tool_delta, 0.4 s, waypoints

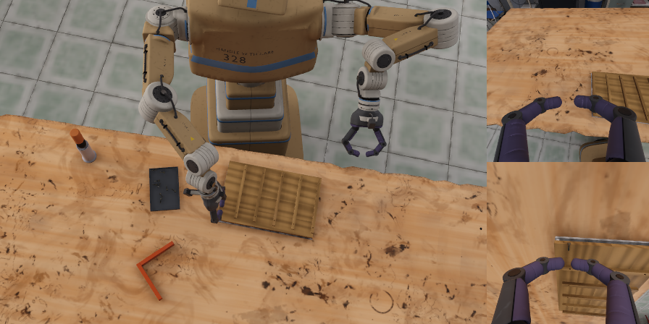R -31 1690 504, 23 97 -10, 20 5 98, 9, tips 0 -13 130, 0 12 130. L 384 1509 614, -3 67 -74, -100 0 4, 17, tips 0 17 130, 0 -16 130. Base. Camera 1742, 2 93 37, 100 -2 0

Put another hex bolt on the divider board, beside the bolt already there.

R552500488504507545501t500500500 L500500500500500500501t500500500i500501500 B500500500
